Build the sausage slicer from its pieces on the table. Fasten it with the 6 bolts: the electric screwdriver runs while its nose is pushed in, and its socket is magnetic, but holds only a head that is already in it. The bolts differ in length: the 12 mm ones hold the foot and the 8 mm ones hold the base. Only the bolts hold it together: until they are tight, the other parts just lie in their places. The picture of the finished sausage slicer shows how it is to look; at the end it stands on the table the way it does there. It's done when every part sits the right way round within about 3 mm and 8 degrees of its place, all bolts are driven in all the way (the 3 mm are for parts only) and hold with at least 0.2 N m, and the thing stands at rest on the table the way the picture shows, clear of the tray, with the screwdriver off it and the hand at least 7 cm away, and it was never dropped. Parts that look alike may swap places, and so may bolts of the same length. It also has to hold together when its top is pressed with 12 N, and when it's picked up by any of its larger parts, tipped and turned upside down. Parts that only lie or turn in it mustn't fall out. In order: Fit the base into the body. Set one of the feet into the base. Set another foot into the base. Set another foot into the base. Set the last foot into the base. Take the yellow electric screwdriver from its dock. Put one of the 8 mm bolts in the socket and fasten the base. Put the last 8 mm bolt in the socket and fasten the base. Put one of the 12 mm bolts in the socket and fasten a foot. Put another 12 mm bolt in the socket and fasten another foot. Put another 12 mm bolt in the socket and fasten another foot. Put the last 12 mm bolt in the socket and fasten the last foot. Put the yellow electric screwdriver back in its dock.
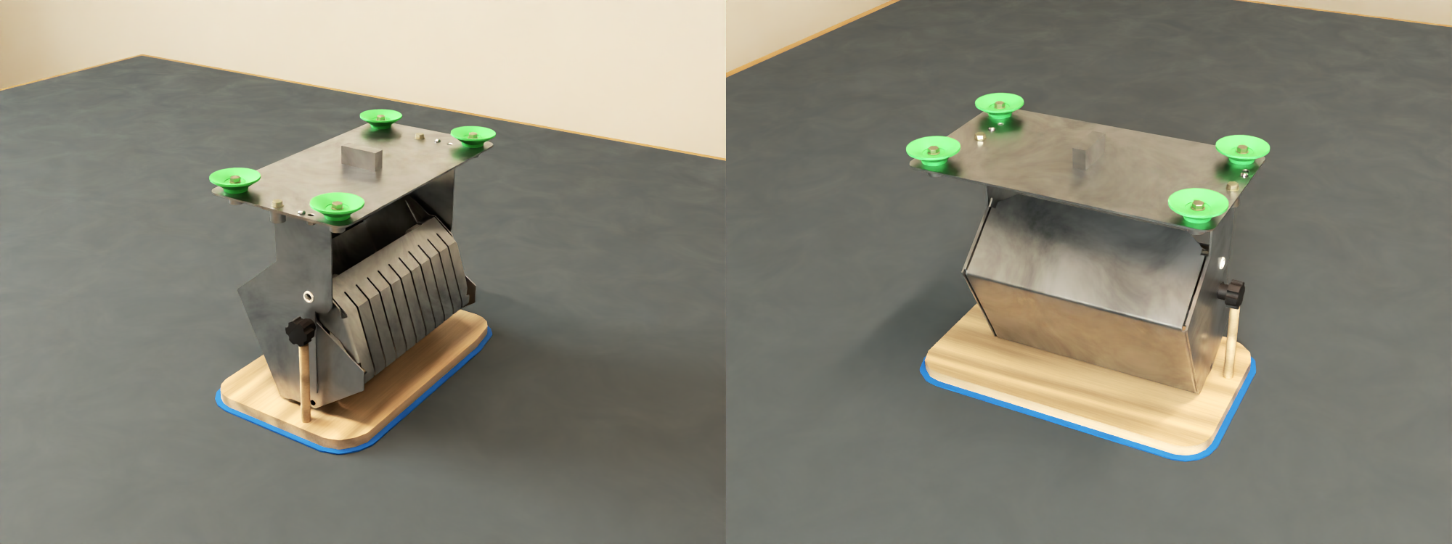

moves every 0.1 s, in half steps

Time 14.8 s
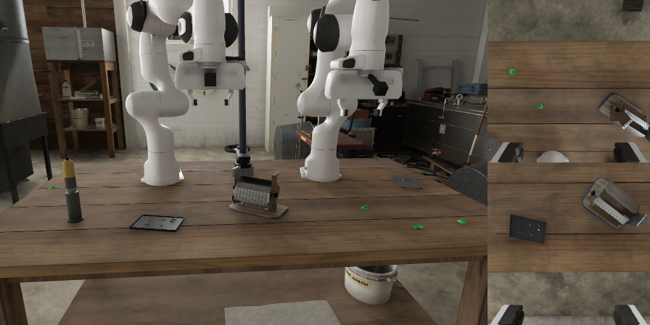C515 R477525497500600501600500509080e416453599 L581529477500600501400500491080e590455595

hold
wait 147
L507504507
L516510517500500500496
L533520532
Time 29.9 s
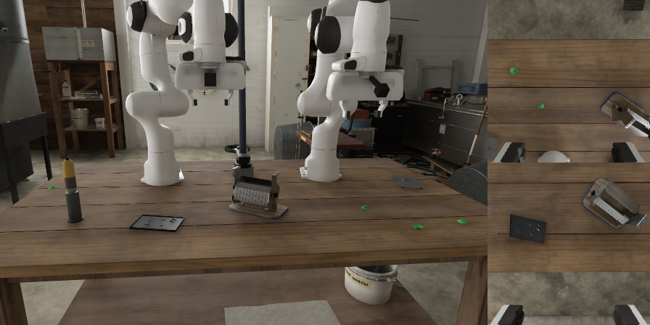C515 R477525497500600501600500509080e416453599 L582530479500600501400500491076e590455596

L549530546500500500496
L563538559
L568540566500500500496
L572540568
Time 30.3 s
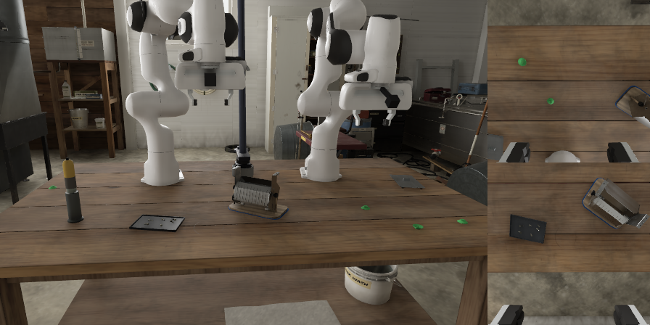C515 R477525497500600501600500509080e416453599 L597538492500600501400500491068e592453606

L570540570500500500496
L567540572500498500500
L567542572500496500497
L568540570500494498500
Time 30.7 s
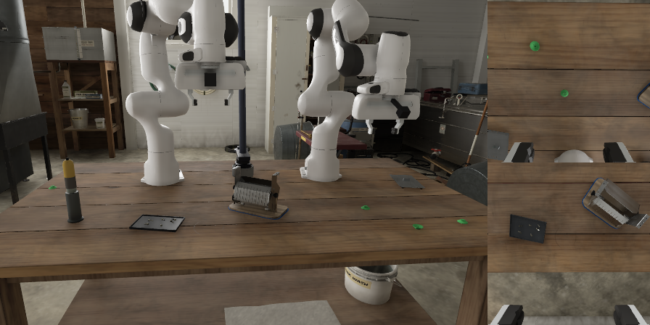C515 R477525497500600501600500509080e416453599 L609546505499600500400499490061e592453616

L570538570500492498496
L568536570500488500500
L566540569502486500497
L561542571502484500500
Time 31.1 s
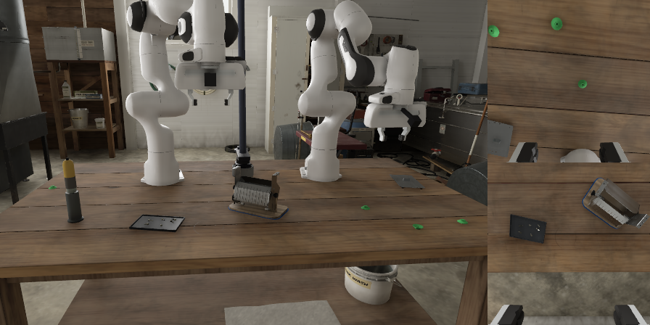C515 R477525497500600501600500509080e416453599 L626556522499600501402499481054e593453624

L561544573500482498496
L563542575500478498500
L564542579500476500497
L564542579500472500500
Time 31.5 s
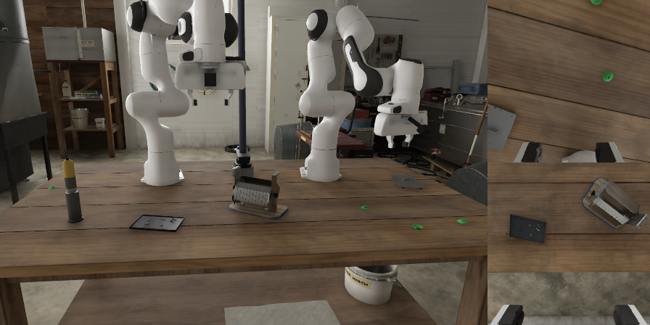C515 R477525497500600501600500509080e416453599 L639565539499600500406499465047e592454629

L562542579500470498496
L560542579502466498500
L558542580502464498497
L556542582500460500500
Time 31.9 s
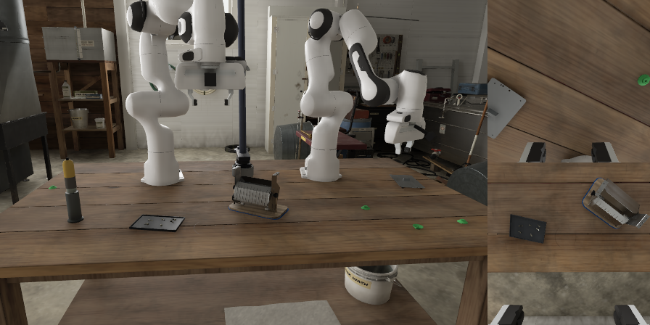C515 R477525497500600501600500509080e416453599 L650573553499600501416500445040e592454629

L555538584500458498496
L555536584500456498500
L555538586502454498497
L555538586502454500500
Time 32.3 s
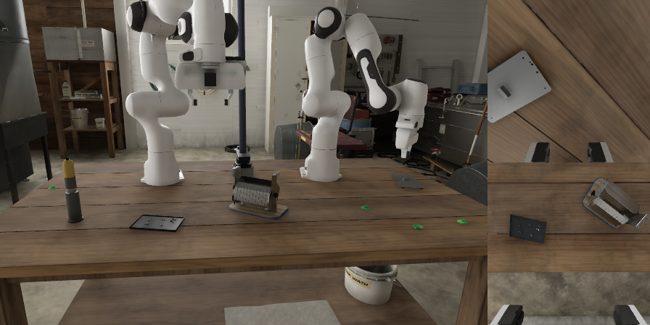C515 R477525497500600501600500509080e416453599 L663582574499600500441500419033e594453626

L553538584500454500497
L556538582500454498500
L556538582502454498500
L549542573502458498500
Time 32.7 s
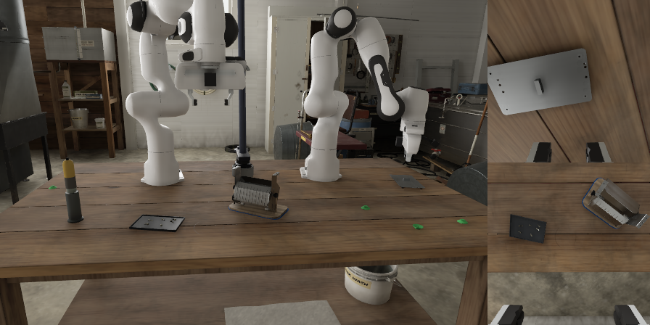C515 R477525497500600501600500509080e416453599 L674590591498600500472499404030e603453620

L539548559502466498500
L526546539502480498500
L515542519502492498503
L508528503
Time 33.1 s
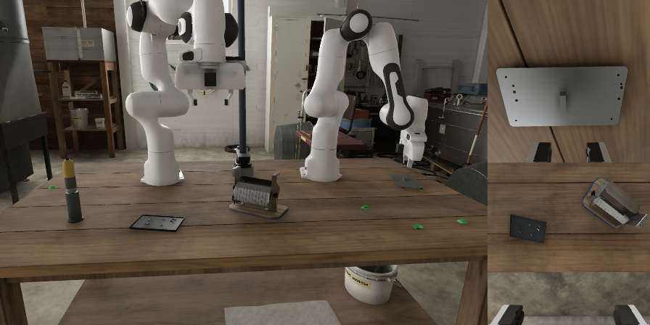C515 R477525497500600501600500509080e416453599 L679598598499600500484500401030e614456610

hold
hold
L500500500500500500503
L500500500500498500495
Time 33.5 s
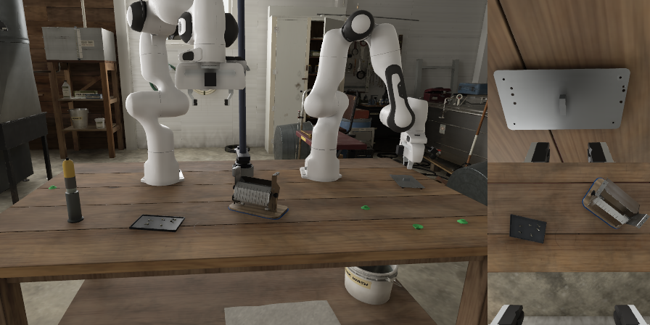C515 R477525497500600501600500509080e416453599 L679600598499600500484500401028e616457608

hold
hold
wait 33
L500504500500500500503
L503518505
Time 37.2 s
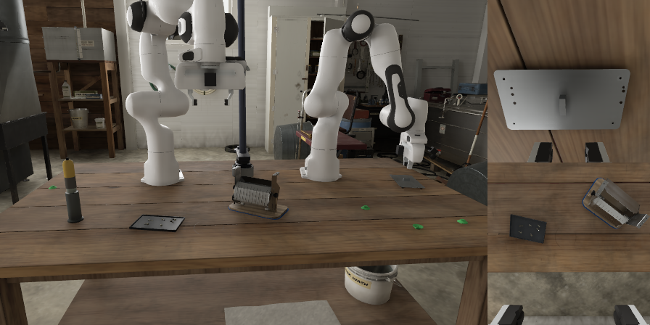C515 R477525497500600501600500509080e416453599 L679600598499600500485500401028e616457607

L507534509500500500496
L508552511
L509560510500498498500
L503554507
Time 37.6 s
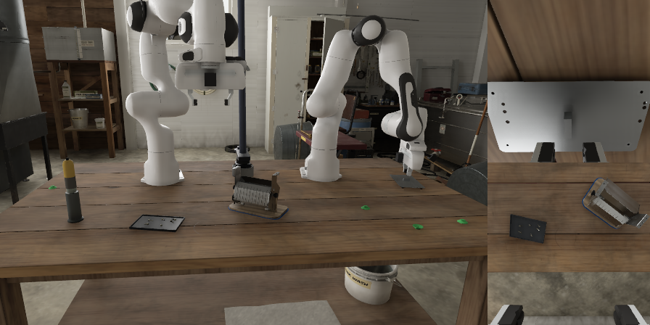C515 R477525497500600501600500509080e416453599 L681610600499600500485500401024e627463600

L500536502
L500518500
L500510500
L500504500
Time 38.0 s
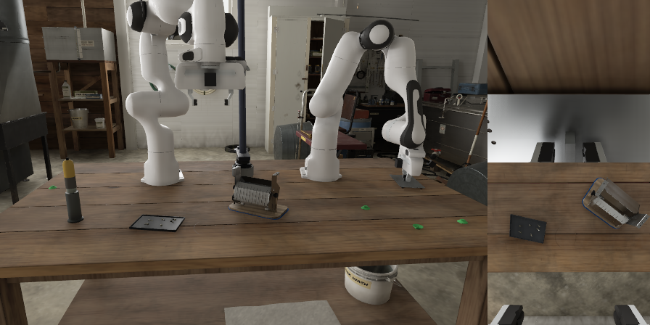C515 R477525497500600501600500509080e416453599 L681615600500600500486500401024e633466598

L498504500
L500502500
L500504500
hold
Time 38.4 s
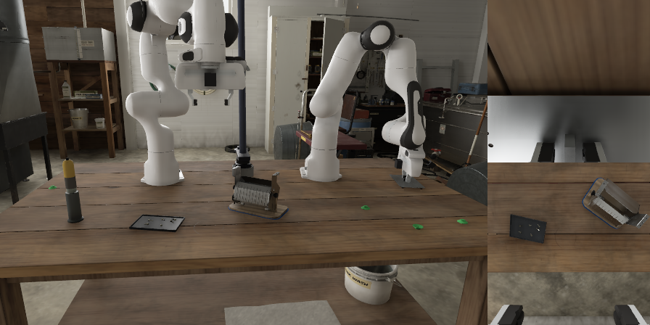C515 R477525497500600501600500509080e416453599 L681616600500600500486500401024e634467598

hold
L500498500
L500498500500500500476
hold
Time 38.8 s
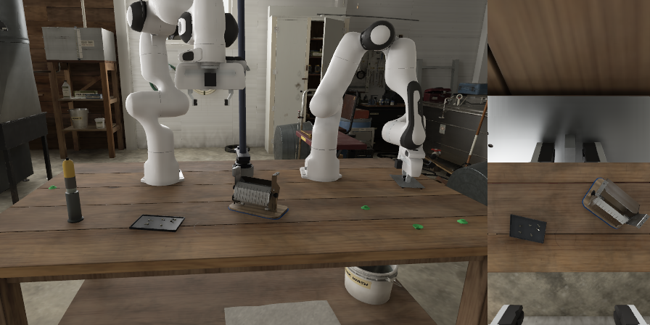C515 R477525497500600501600500509080e416453599 L681616600500600500486500401024e634467598

hold
hold
hold
hold
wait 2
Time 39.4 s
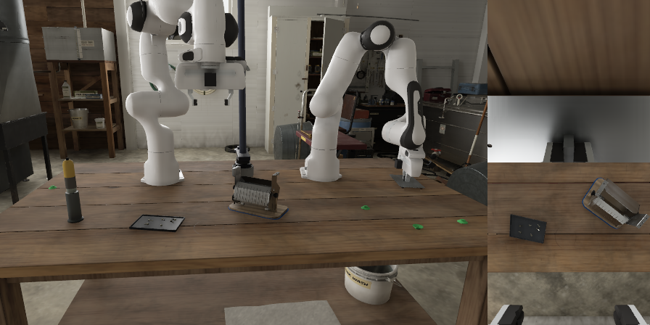C515 R477525497500600501600500509080e416453599 L681615600500600500486500401007e634467598

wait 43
R489504504 L500490500
R474510510 L500474498
R451516516 L499454484500504500500
R429524523500500500496 L492442464500510500500
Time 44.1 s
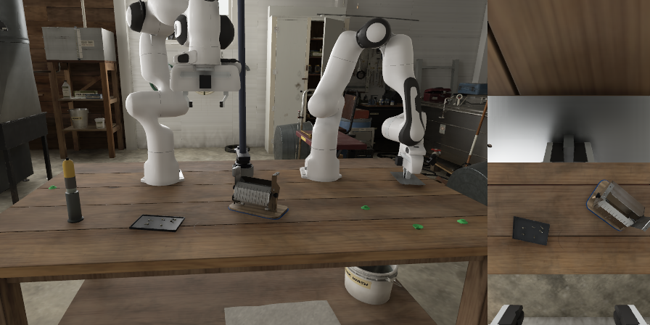C515 R472527499500600501600500509080e414453602 L680611599500600500485500401007e628463599

R417530527 L484442439500516500500
R412536530500500500494 L477452417500520500500
R410538530 L474460409500522500500
R408540532 L472460408498524500500
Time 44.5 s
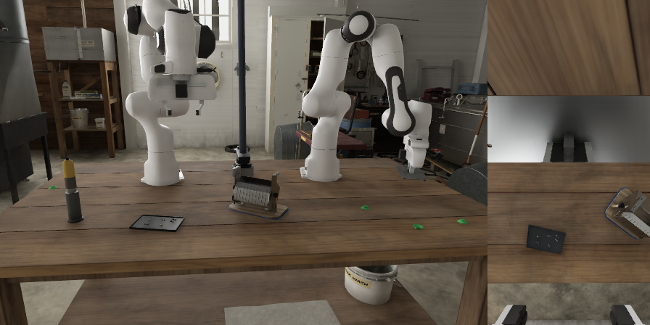C515 R453534505501600501600499510074e408454613 L676600583500600501472501404007e615457602

R406540529 L472458410498524502500
R402538527500500502497 L474458413498524502500
R400536530500500502507 L471458416498524502500
R399534534 L464458419498524500500
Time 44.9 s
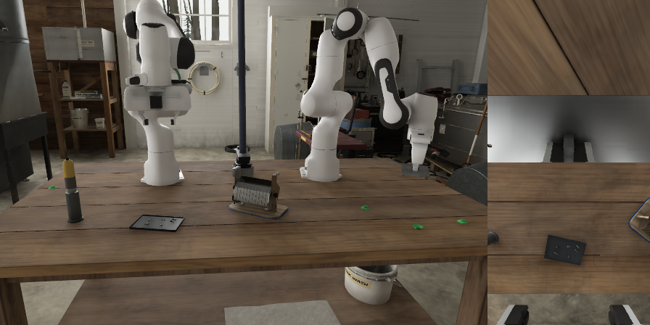C515 R435541511501600501600499510071e404456623 L671593567500600501457500410007e608455607

R399534534500502500500 L460460421500526500500
R398534532500502500496 L454464422500528500500
R397534534 L445468424500528502500
R399534536500500502494 L437470429498528502500
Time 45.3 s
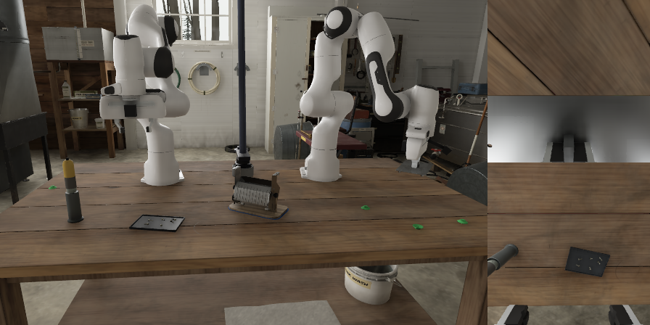C515 R411550519502600500600498509070e403460633 L660585548500600501438501421007e603454610

R401534537 L430472434498528500500
R401534533 L422476441500528500500
R400536530 L413480449500528502500
R396538528502502502497 L408482457500528502500
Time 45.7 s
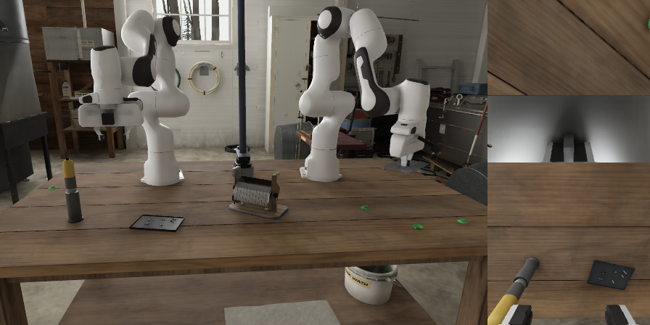C515 R390557526502600500599498510065e405462637 L643580536500600501423501436007e599453612

R396540532 L404484468500526500500
R397540534e501490480 L402490478500526500500
R399540534 L402490482500526502500
R401538533500500502496 L400492482500524502500
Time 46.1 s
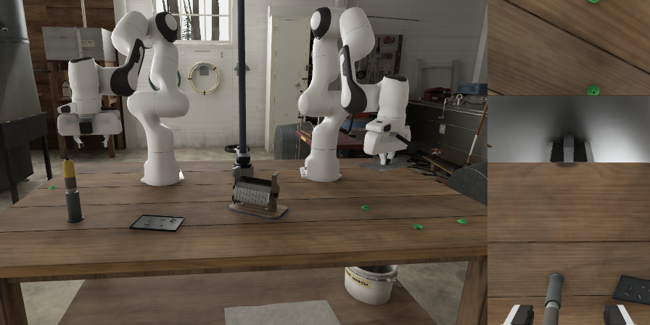C515 R371565533502600501600498509062e405459632 L625577530501600501413501450007e595453617

R405536535 L399492484500524502500
R406534540 L399492486500526502500
R409536546 L401490486500526502500
R410536554499502504496 L401492484500524502500
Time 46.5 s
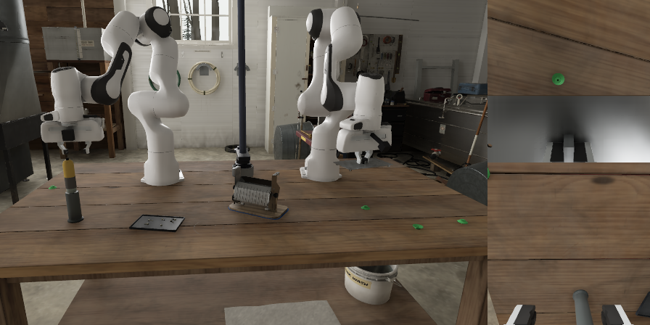C515 R349574542502600500599498510058e402457623 L601575527501600500405501469007e592453619

R412536555 L402494482500524502500
R412536555 L401496484500526502500
R416542555 L403494484500526502500
R422544556502500502496 L405496485500524500500
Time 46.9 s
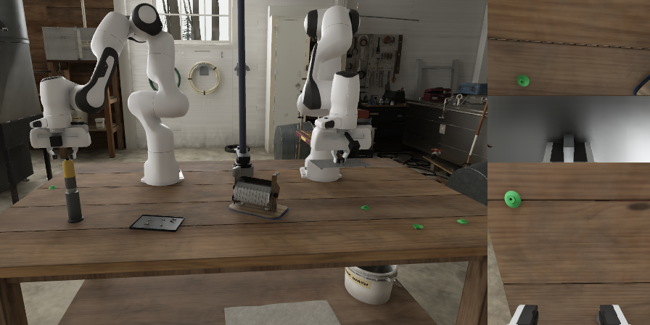C515 R331582554502600499600498509054e397455613 L580574523500600500401500487007e590453617

R437538553 L417496487500520500500
R448528546 L433496489500516502500
R453520541 L445496491500514502500
R454520543 L443498491500516502500
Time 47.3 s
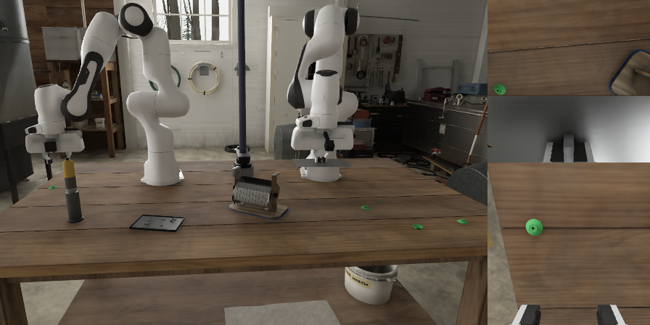C515 R321588564502600500600498510050e393455597 L566574522501600500400501499007e588453613

R450524549 L435498487500516502500
R447528552502502502496 L430498485500518500500
R447540554 L422494483500520500500
R449552551 L410492483500522500500
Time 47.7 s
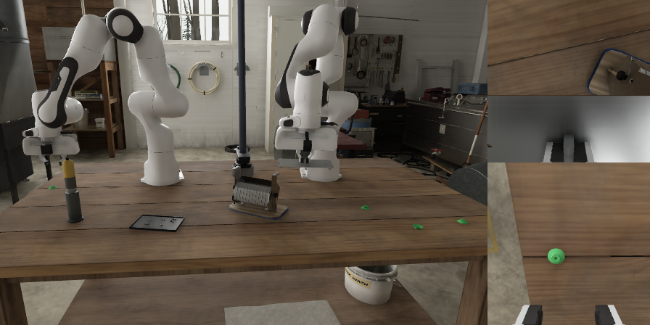C515 R309595576501600500600499509046e388460575 L550573518501600500401501514007e586453607

R464556537 L401492484500524500500
R481544519500500500500 L399490484500526502500
R493526505 L399490484500526502500
L399492484500524502500
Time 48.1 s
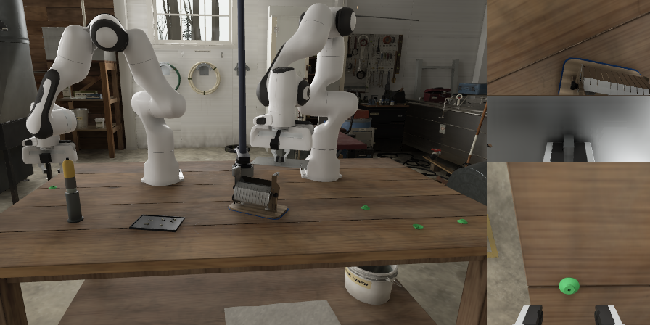C515 R304604581501600500600499509046e378468568 L529571515501600500405501532007e581455599

L405494487500524502500
R500500500 L415496488500522502500
L431496491500518502500
R500500500 L452496494500512500500
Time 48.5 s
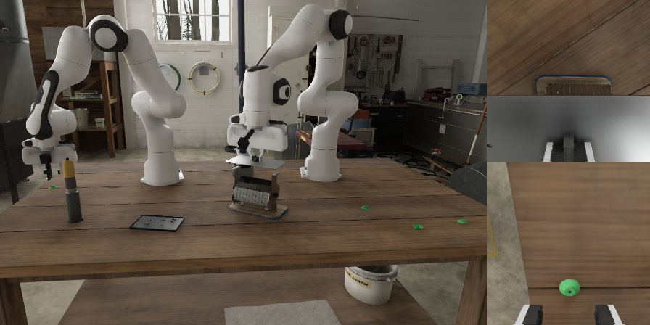C515 R304605581501600500600499509046e378468568 L510571513500600501412500547007e575459590

L474496498
L490498500
hold
hold
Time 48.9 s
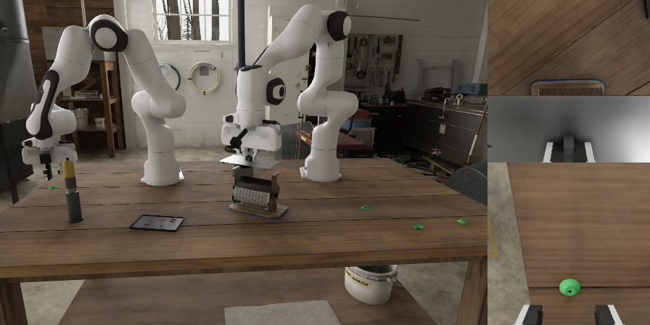C515 R304604581501600500600499509046e378468568 L507570512500600501413500549007e574459589

hold
hold
L500498500500502500500
hold
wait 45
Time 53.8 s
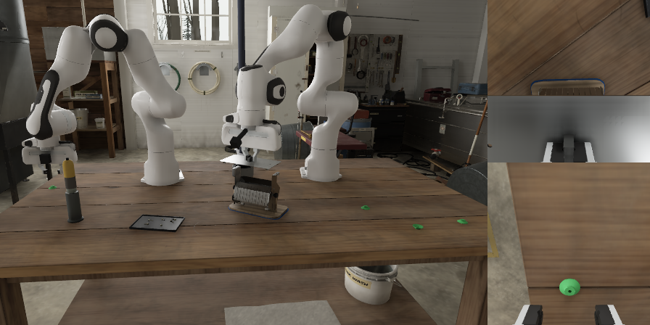C515 R304604581501600500600499509046e378468568 L507570512500600501413500550007e574459589

L503502507
L511508518500498500500
L520512530
L524516540500498500500
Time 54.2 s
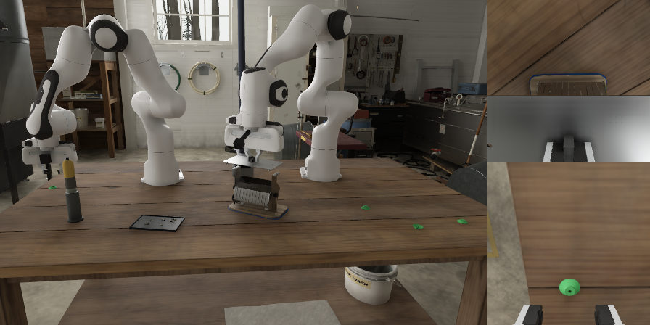C515 R304604581501600500600499509046e378468568 L509572516500600500413500549007e575458591

L527518545
L529522545500498500500
L521522532
L510522514
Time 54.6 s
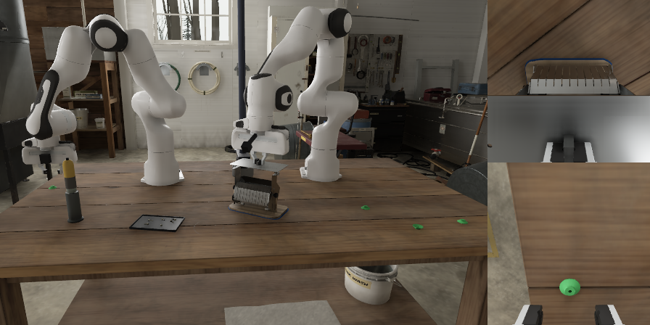C515 R304604581501600500600499509046e378468568 L515577525500600500412500548007e577456597

L502518502
L500514500
L500508500
L500508500
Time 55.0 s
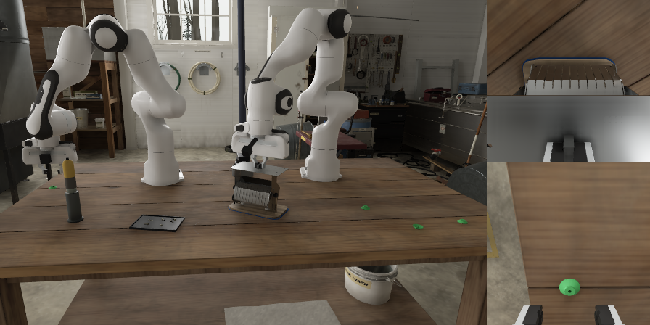C515 R304604581501600500600499509046e378468568 L515580525500600500412500548007e576457595

hold
L498502500
L500504500
L500506502
hold
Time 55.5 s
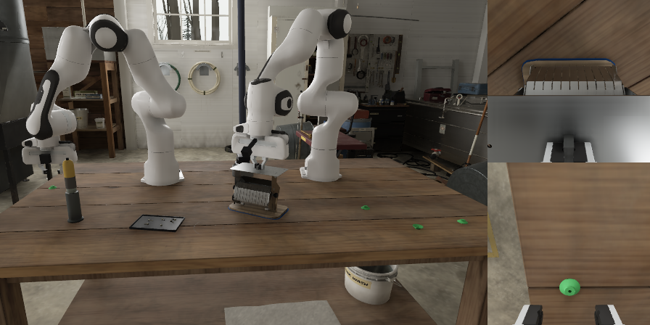C515 R304604581501600500600499509046e378468568 L515581525500600500412500548007e576457594

hold
hold
hold
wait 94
R500500500500500500503
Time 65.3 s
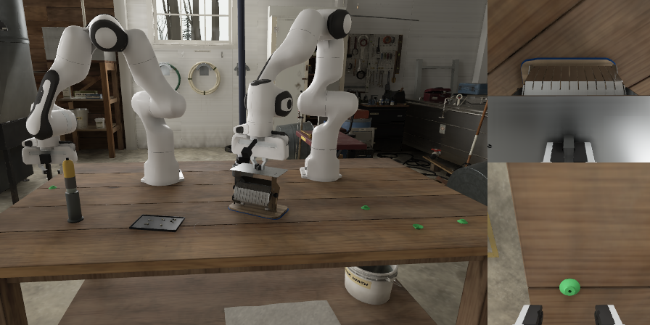C515 R304604581501600500600499509046e378468568 L515581525500600500412500548007e576458594

R501508494
R502516486500500500496
R504532478
R504544474
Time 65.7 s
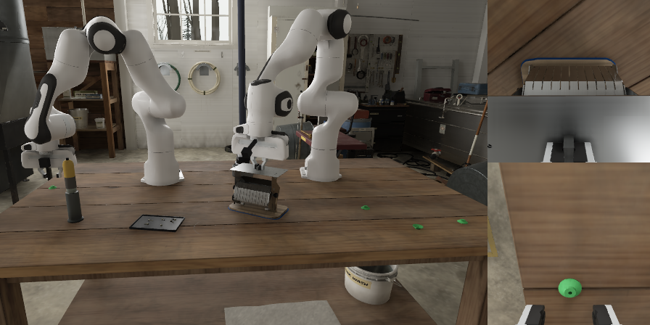C515 R304608578501600500600499509042e376470566 L515581525500600500412500548007e576458594

R506546479
R502536488
R500522498
R498512500
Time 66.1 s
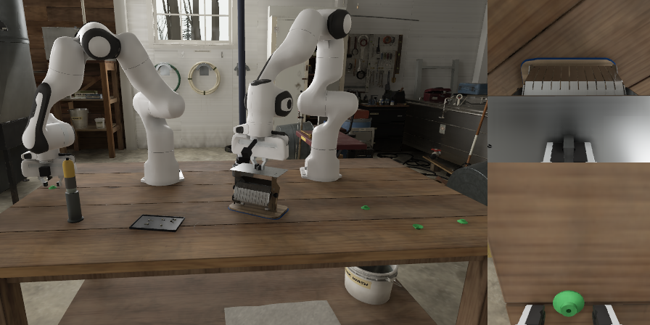C515 R305616575501600500600499509042e371475562 L515581525500600500412500548007e576458594

R498504500
R500504500
R500504500
hold
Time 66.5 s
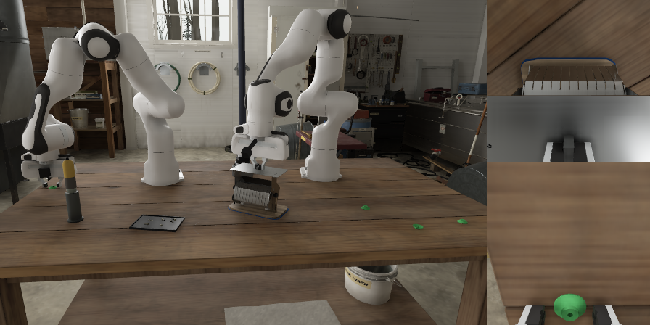C515 R305617575501600500600499509042e370476562 L515581525500600500412500548007e576458594

R500502498
hold
R500502498
hold
R500502500
hold
